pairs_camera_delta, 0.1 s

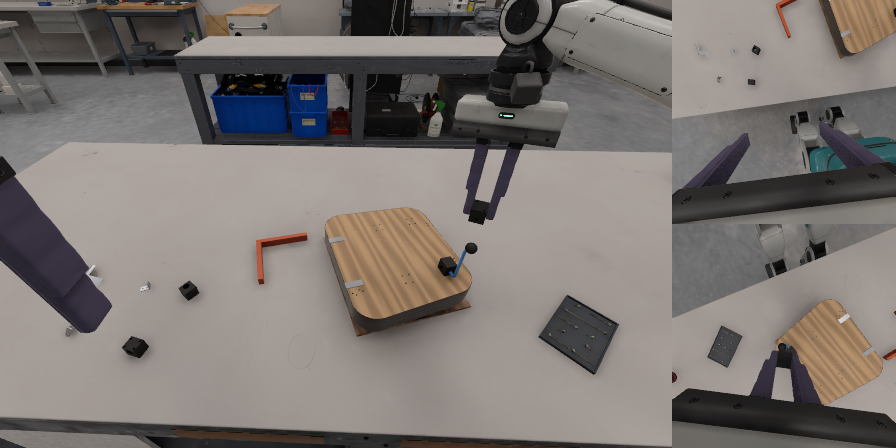R 237 -27 488, 2 83 56, -86 -27 43, 23. L -250 61 218, 0 75 66, 100 3 -2, 128. Base. Camera 554, 0 -76 -66

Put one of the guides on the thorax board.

R: position x=-27 y=+14 z=+6 rotation rx=-1.0 ry=-13.2 rz=-8.7 grip=-23 | L: position x=+0 y=+1 z=+0 | base forward=+0 left=+0 turn_left=+0.0
